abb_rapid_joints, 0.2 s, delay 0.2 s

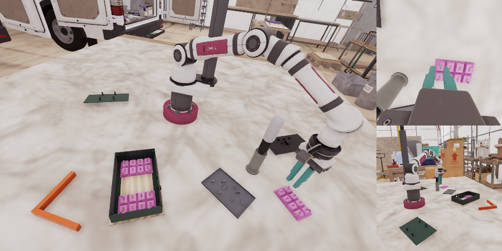R joints -57 63 55 -20 73 -89, 295 453 812, 0 -1 -100, 82 58 -1, 16. Camera 697 155 1258, -78 -12 -62, -23 97 10
MoveAbsJ [-57.0,62.8,55.2,-20.3,73.2,-88.8], vmax, fine, tool0;
g_MoveTo 15.6;

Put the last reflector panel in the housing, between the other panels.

MoveAbsJ [-57.3,66.2,54.2,-19.3,70.2,-87.0], vmax, fine, tool0;
